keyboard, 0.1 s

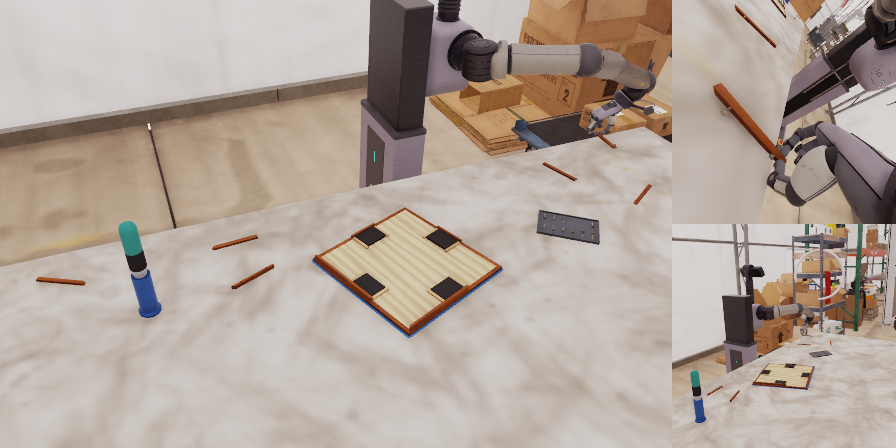R 825 920 1645, -1 100 1, -100 -1 -4, 0, tips 15 31 89, 17 49 91, 5 38 53, -8 36 47. Base. Camera 914, 0 61 79, 100 0 0

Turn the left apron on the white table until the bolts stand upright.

> r2 l1 x1
